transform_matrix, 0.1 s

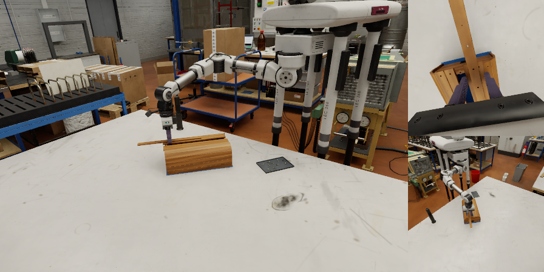R 779 -238 127, 0 0 -100, -41 -91 0, 38. Base. Camera 1220 817 661, -47 -77 -42, -84 54 -5
matrix: 0.914 -0.405 -0.004 0.779 -0.405 -0.914 -0.002 -0.238 -0.003 0.004 -1.000 0.127; gripper: 0.038
base: 0.000 0.000 0.000

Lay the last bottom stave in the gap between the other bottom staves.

gripper: 0.034
